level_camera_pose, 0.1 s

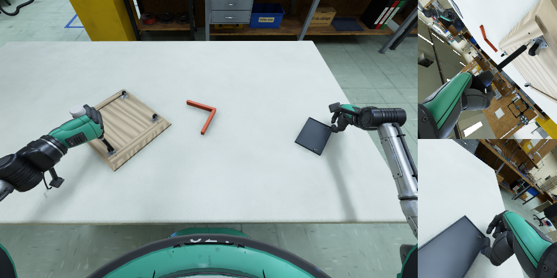R 465 533 404, 1 100 7, 37 -7 93, 1, tips 18 35 106, 19 59 108, 7 43 74, -10 40 66, -21 39 59. L -342 388 349, -27 8 96, -95 -17 -25, 0, tips 35 -64 102, 20 -38 67, 6 -37 67, -9 -33 62, -22 -32 60. Base. Head 0 52. Camera 561, 0 84 54, 100 0 0
R616633351501600507537493593001t500500500i500500500m500500500r500500500l500500500 L414597337473508596405483475000t500500500i500500500m500500500r500500500l500500500 B500500500 E500500

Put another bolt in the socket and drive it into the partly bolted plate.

R618634351503600508538492592001t500501500l500500499 L414597337473509596405483475000t500498500i501492490m499491495r498491494l499490488
